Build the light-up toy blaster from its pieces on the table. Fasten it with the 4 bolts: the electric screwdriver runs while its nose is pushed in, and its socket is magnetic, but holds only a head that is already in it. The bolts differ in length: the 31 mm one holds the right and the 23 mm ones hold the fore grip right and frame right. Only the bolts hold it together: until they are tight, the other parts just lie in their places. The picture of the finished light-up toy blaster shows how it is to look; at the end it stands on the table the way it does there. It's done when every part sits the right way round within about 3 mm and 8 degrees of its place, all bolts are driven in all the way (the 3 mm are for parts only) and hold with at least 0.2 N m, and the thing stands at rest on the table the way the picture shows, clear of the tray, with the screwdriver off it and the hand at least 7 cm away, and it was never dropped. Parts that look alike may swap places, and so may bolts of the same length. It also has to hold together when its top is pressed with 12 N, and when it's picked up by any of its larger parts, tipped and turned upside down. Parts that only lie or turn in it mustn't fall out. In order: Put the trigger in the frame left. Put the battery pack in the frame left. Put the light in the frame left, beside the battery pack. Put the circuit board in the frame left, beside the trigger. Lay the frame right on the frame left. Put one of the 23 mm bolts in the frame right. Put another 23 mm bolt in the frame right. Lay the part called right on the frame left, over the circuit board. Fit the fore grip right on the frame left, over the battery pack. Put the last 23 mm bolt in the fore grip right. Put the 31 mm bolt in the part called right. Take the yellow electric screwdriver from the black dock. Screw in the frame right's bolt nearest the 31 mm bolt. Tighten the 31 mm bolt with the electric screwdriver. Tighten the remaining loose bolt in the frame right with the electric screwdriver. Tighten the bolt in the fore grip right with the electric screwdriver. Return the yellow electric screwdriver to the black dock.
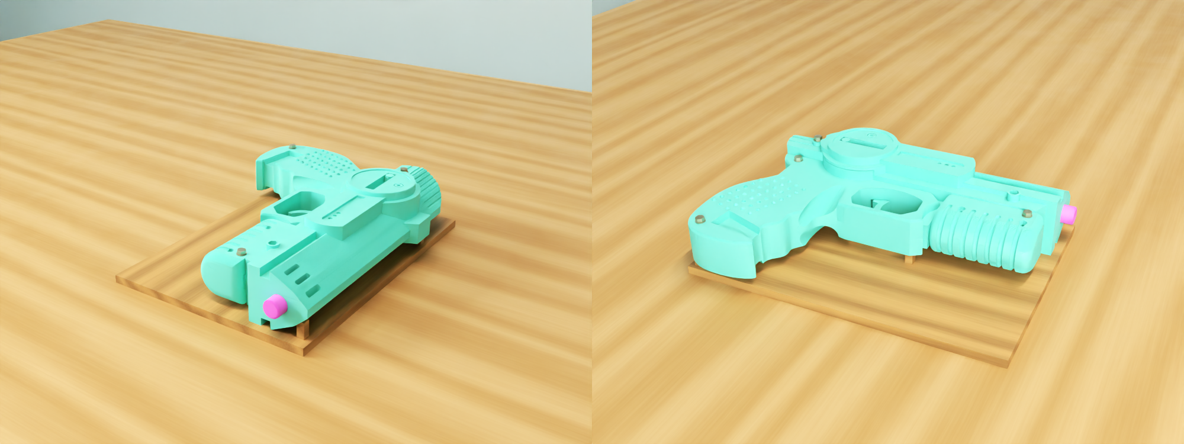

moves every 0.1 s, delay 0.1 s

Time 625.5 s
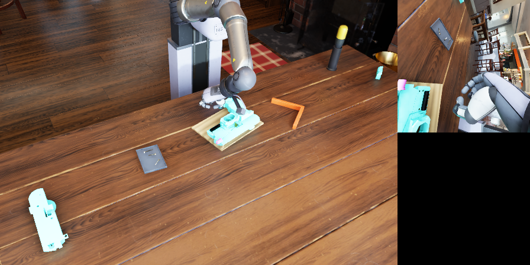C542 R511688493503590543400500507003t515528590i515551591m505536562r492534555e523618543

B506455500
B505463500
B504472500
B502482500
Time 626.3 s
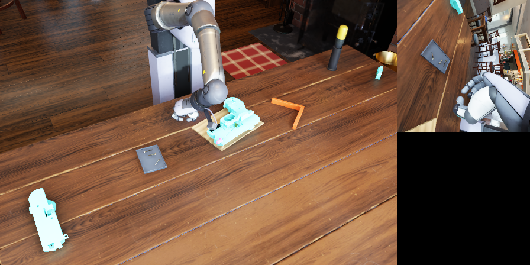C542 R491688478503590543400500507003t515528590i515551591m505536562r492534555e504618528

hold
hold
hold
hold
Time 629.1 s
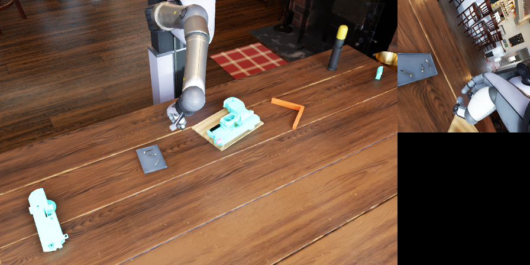C542 R484694477512599512436498577003t515528590i515551591m505536562r492534555e499620523

R484510494497521506500
R483511493497521506500
R483512493497520506500
R484514493497519506500
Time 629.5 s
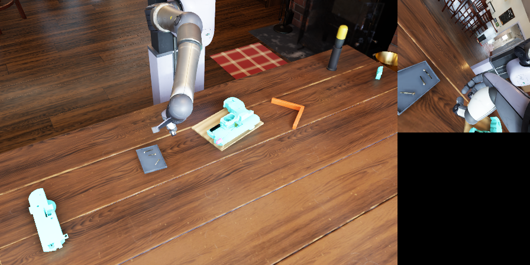C542 R478698474506600506458497591003t515528590i515551591m505536562r492534555e494625520

R487518495497516505500
R490522497497513504500
R494523499498508503500
R498521500
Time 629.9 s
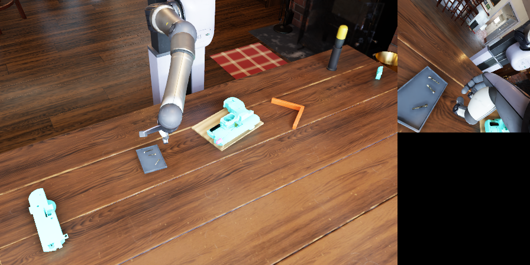C542 R473705472501600502477498597003t515528590i515551591m505536562r492534555e490630516

R500514501
R500507501
hold
hold
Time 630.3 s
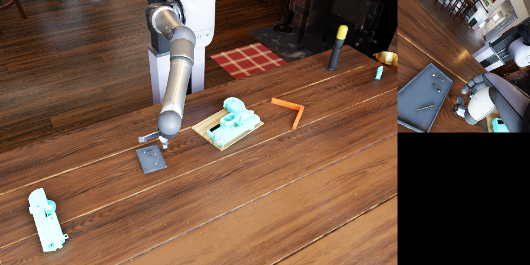C542 R473710472500600502479499598003t515528590i515551591m505536562r492534555e489634515

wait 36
R500500501
R493505500500501500500
R485511498
R480514497
R480515496
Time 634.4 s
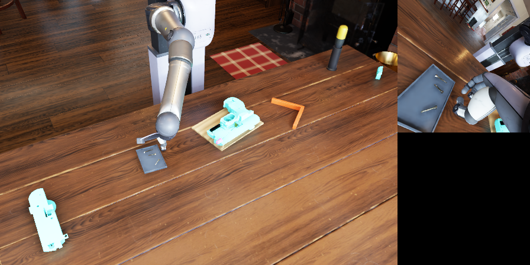C542 R471712472500600502479498598003t515528590i515551591m505536562r492534555e487636514

R484514498
R488512499
R493510500
R497508501
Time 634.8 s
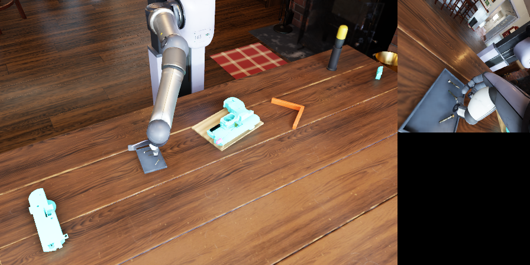C542 R464717470500600502479498598003t515528590i515551591m505536562r492534555e483641512

R500505501
hold
hold
hold
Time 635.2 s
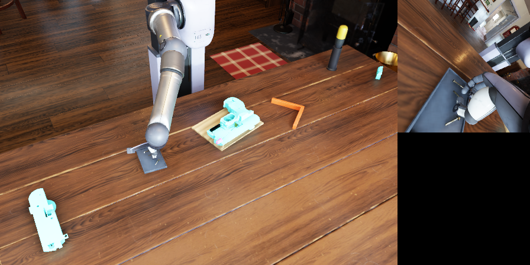C542 R464720470500600502479498598003t515528590i515551591m505536562r492534555e482643512

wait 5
R500500501
R500501501
R500502501500501500500
R501502502
R501502502
R501502502
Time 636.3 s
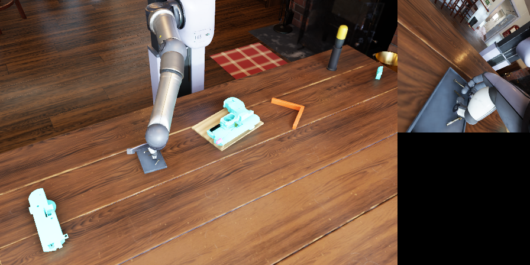C542 R464721470500600502480498598003t515528590i515551591m505536562r492534555e482644512

R500502501
R500503501
R500499501
Ri500501501
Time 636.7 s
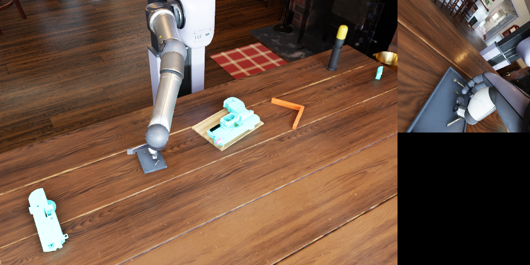C542 R464721470500600502480498598003t515528590i515550591m505536562r492534555e482644512

hold
hold
hold
hold
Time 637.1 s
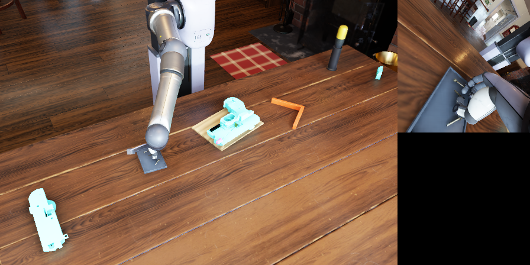C542 R464721470500600502480498598003t515528590i515551591m505536562r492534555e482644512

hold
Ri499501501
Rt500501500i500500501
Rt500503499i500497499m500500499r500500499
Rt500505498i501496498m500500497r500500497
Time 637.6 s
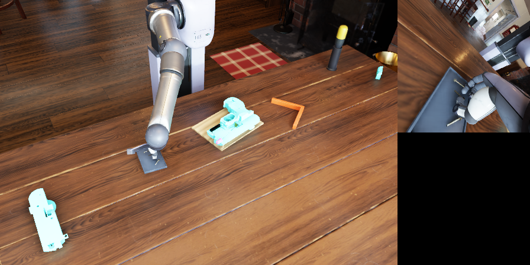C542 R464721470500600502480498598003t515528590i515550591m505536562r492534555e482644512

Rt500505498i501496498
Rt500502499m500500497r500500498
Rt500502500i500498500m500500497r500500498
R500500501t500502500r500500498
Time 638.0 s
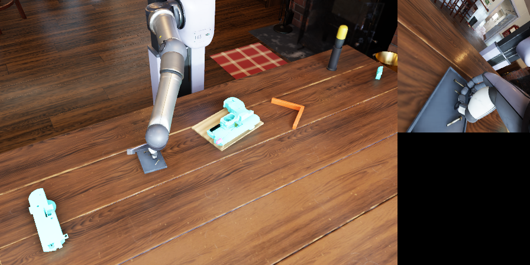C542 R464721470500600502480498598000t515533588i516546590m505536559r492534552e482644512

Ri500498500m500500497r500500498
Rt500502500r500500498
Ri500498499m500500498r500501498
Rt500503499i500497499m500501498r500501498
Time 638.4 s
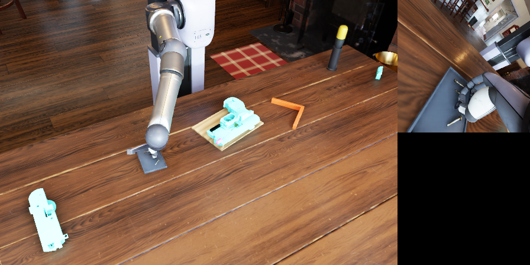C542 R464721470500600502480498598000t515534589i516545590m505536555r492534550e482644512

hold
Rr500501499
Rt500502500i500498499
Rt501502500
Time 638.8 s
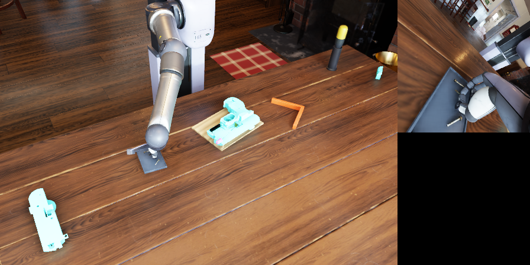C542 R463721470500600502480498598000t514534589i516545590m505537553r492535548e482644512

Rm500500501
Rr500500501e496498499
hold
Rm500500501
Rt500503499i500497498
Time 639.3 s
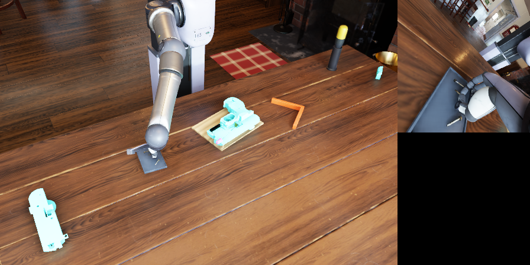C542 R464721470500600502480498598000t515534589i516545591m505537554r492535548e481643512

R501500501
R501499501i501497498m500500499r500500499
R501498501t500502500i500497499
R501496501
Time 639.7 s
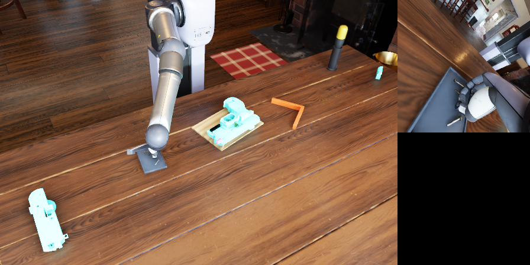C542 R464721470500600502480498598000t515534589i516545591m506537554r492535548e481643512

R500492501m500500501r500500501
R500488500t501503499i501496498
R500484500t501504498m500501500r500501500
R500479501
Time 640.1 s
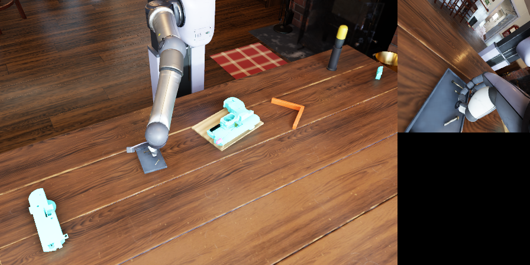C542 R464719470500600502480499598000t515534590i516545591m506537555r492535549e481641512

R500474501m500500499r500500499
R500472501m500500499r500500499
R500474501
R500483501m500500499
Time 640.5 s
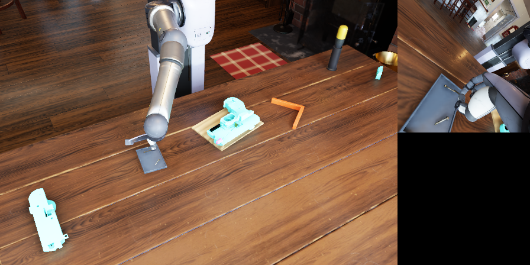C542 R463710470501600502480499598000t515534590i516545591m506538553r492536547e482635513

R501491501
hold
hold
hold
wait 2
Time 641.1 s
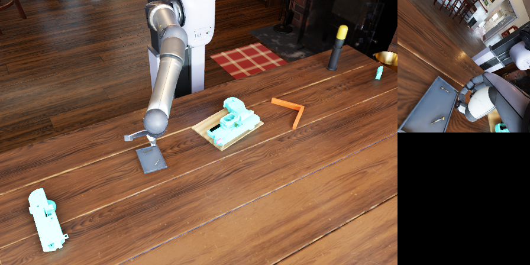C542 R464707470500600502480498598000t515534590i516545591m506538553r492536547e483633513

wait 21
Ri500495497
hold
hold
hold
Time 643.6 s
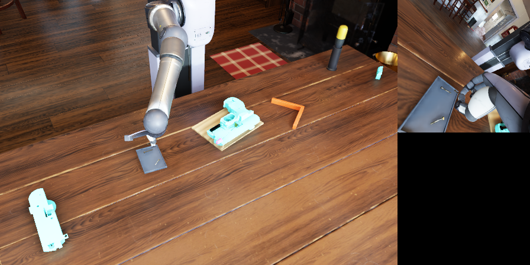C542 R464707470500600502480498598000t515534590i516545591m506538553r492536547e483633513

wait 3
R501492502
R502482503500500499500
R510475509500502497500
R522474519500504494500
R534479529500506491500
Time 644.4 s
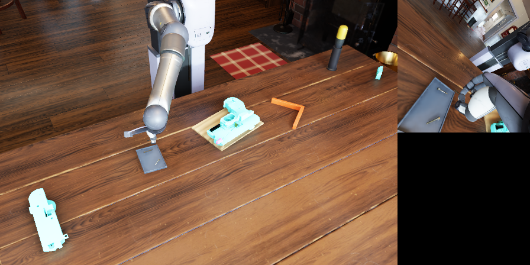C542 R465703471502600502481499598000t515534590i516545591m506538553r492536547e484628514

R542485537500508489500
R545491541500509488500
R546494543500509488500
R547496543501509488500
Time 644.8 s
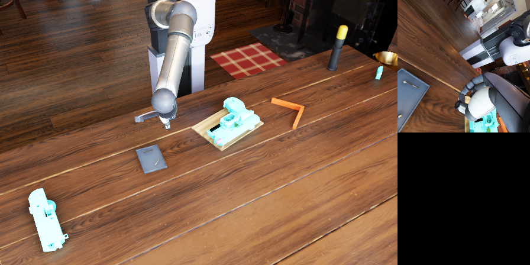C542 R479697482514599501489501599000t515534590i516545591m506538553r492536547e491615521

R548497542501509487500
R548497542500510487500
R547497542499509487500
R546497543499509487500
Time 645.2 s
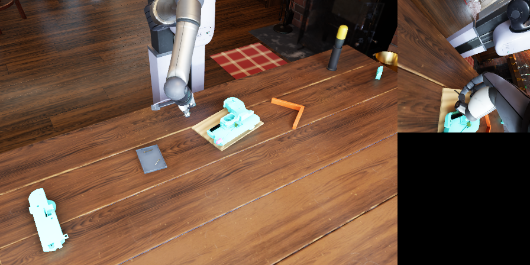C542 R496696497529596498501501600000t515534590i516545591m506538553r492536547e496604530

R546498543499509487500e509480525
R547498543498509487500
R547498543498509488500
R548498543497509488500
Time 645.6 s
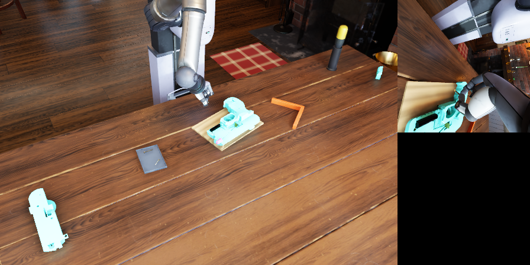C542 R514695512543590492513502599000t515534590i516545591m506538553r492536547e499597539

R547498542497509488500
R545498540497509488500e489485512
R542497538497509488500
R537496533497508489500i501496497
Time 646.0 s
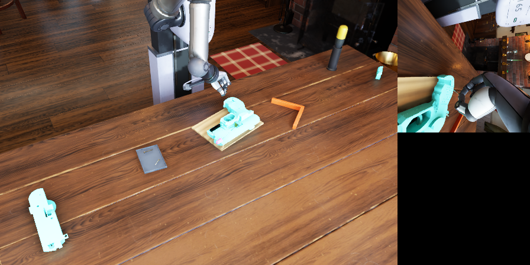C542 R531695526554582483524504597000t515534590i516545591m506538553r492536547e499591546

R532496528498506491500
R526498522499505493500t500503499
R521498518499503494500
R514499512499502496500
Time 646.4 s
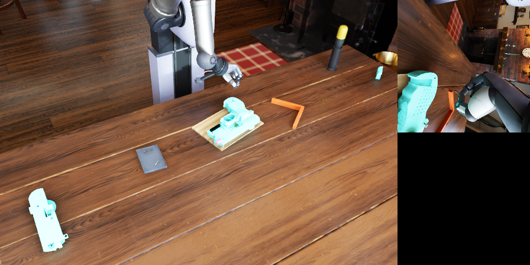C542 R543693537562575476533503594000t515534590i516545591m506538553r492536547e497588548

Ri501496498
Rt500504498i500498500
hold
Ri500497499
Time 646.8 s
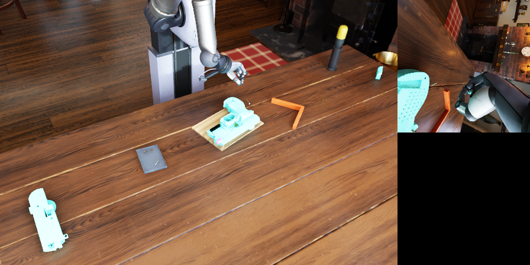C542 R547693539564573474535503594000t515535590i516543590m506538553r492536547e497588548

hold
hold
Rt501504498
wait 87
R502500500
R506502498499502501500e499502496
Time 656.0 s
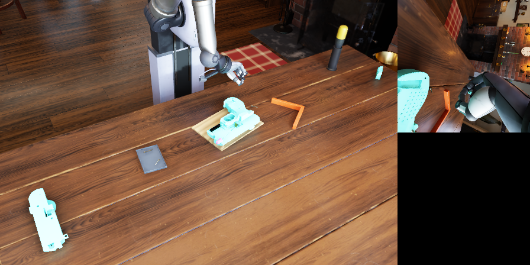C542 R547693539564573475535503594000t515535590i516543591m506538553r492536547e497588548

R513505495499505501500e497504491
R521507491498509502500e495507484
R528510487499513503500e493511478
R533510484500517504500e491515473
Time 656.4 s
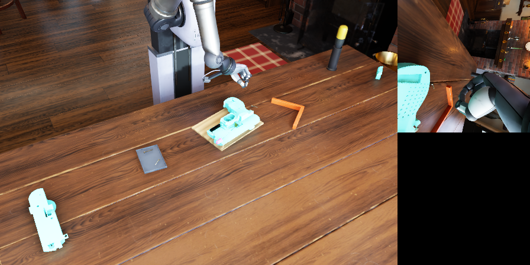C542 R552695537560573469541505591000t515535590i516543591m506538553r492536547e496590545

R535509483503521506500e488519469
R533506483506523509500e486522467
R528503485510525512500e483525466
R522500488515525514500
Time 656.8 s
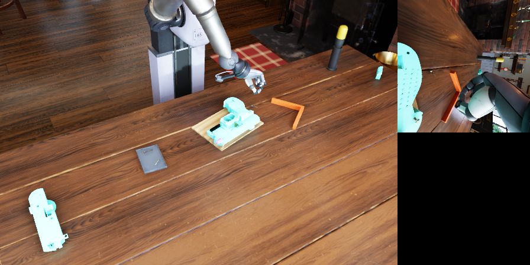C542 R564699530544580459562506578000t515535590i516543591m506538553r492536547e492596535

R515497492520523515500
R508493495523521515500e481529473
R502489498524517515500
R498486501524513513500
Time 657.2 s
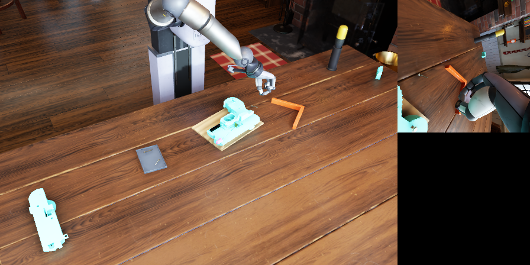C542 R568698527518594471581503558000t515535590i516543591m506538553r492536547e485606523

R497485503522509510500
R496486502518506508500
R496489502513504505500
R498494502507502503500
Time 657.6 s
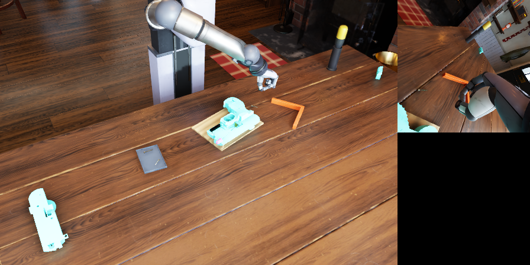C542 R566693529503600495587499549000t515535590i516543591m506538553r492536547e480614518

R499497501503501501500
R500499501
hold
hold
hold
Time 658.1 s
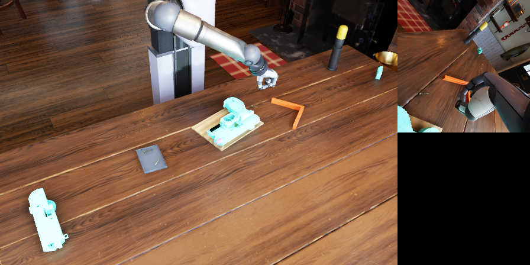C542 R565692529502600499588499548000t515535590i516543591m506538553r492536547e479615517

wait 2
R500500501
R500506501t500502498i500499499m500500502r500499501
R500513501t500497499i500503500m500499504r500499504
R500523500t500494501i499507501m500499508r500499504
R500530500t500493501i499507501m500499504r500498506
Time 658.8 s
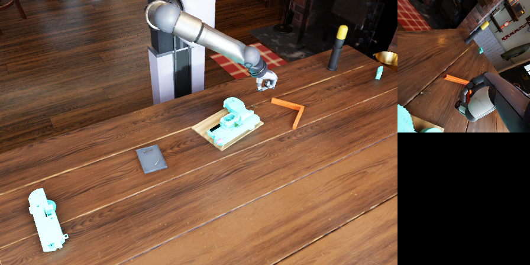C542 R565695529502600499588499548000t515534589i516545590m506537556r492535550e479616517

R500532501m500500502r500499505
R500528502m500500502
R501522502
R501517502
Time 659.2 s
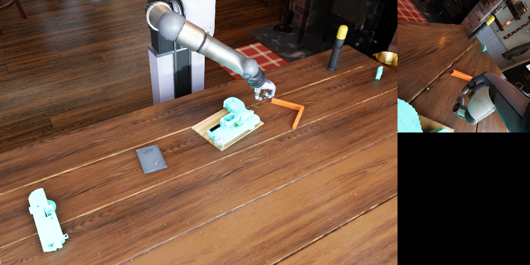C542 R565706529502600499588499548003t515528590i515551591m506536560r492534555e482622515

R501511501m500500502
hold
hold
R500499501
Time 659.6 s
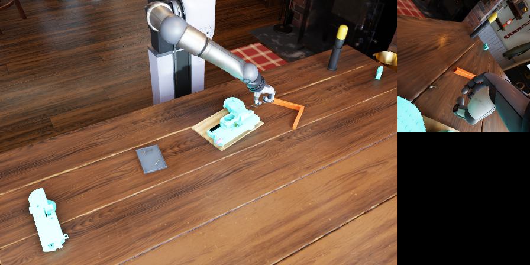C542 R566710529502600499588499548004t515528590i515551591m506536562r492534555e483625515

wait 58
R500496501
R500487501500499500500
R499479501500496500500
R498477501500490500500
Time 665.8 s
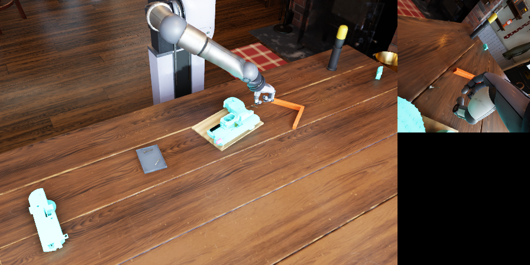C542 R566708529502600499588499548004t515528590i515551591m506536562r492534555e483624515

R497482502500485500500
R497488503500481500500
R498493504500479500500
R498497504500478500500
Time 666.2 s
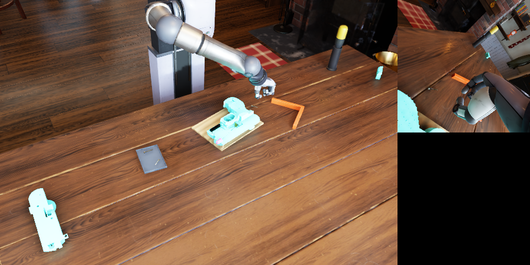C542 R564702530502600500579499561004t515528590i515551591m506536562r492534555e480625514

R497499504500478500500
R497500504500478501500
R497499504500477501500
R498499504500477500500
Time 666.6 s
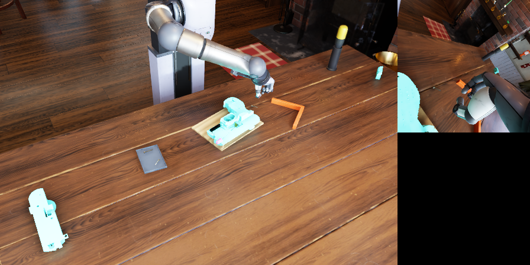C542 R563701531502600500560499580004t515528590i515551591m506536562r492534555e482630513

R497499504500478500500
R497499503500478500500
R497499503500478500500
R497500503500478500500
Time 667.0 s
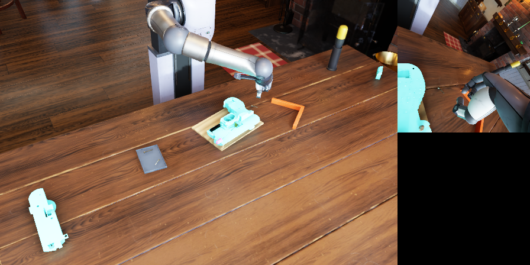C542 R562701532502600501535499594004t515528590i515551591m506536562r492534555e486633514

R497500504500478500500
R497500504500478500500
R497499504499478500500
R497499503499478500500
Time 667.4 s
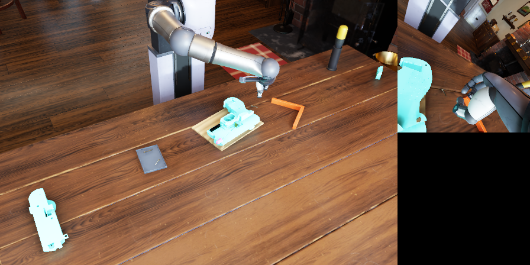C542 R561701533502600501508498600004t515528590i515551591m506536562r492534555e491636515

R497499503499478501500
R497499503500478501500
R497499504500478500500
R497499504500478500500
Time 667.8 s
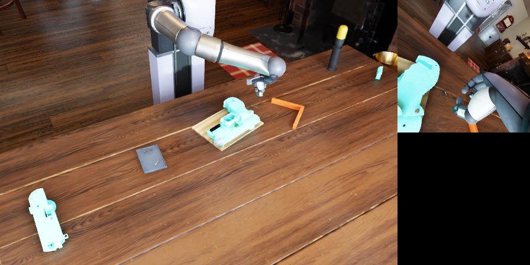C542 R559701533501600501481499598004t515528590i515551591m506536562r492534555e497636518

R497500504500478500500
R497500504500478500500
R497500503500478500500
R497499504499478500500
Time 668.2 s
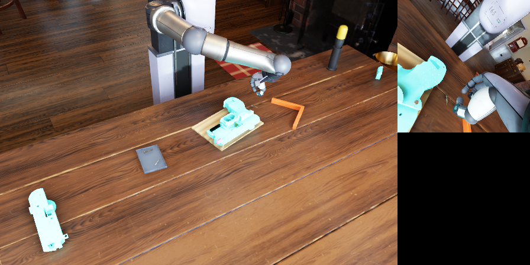C542 R558701534501600502455499589004t515528590i515551591m506536562r492534555e501637520

R497499504499478500500
R497499504499478500500
R497500503500477500500
R497500503500477501500
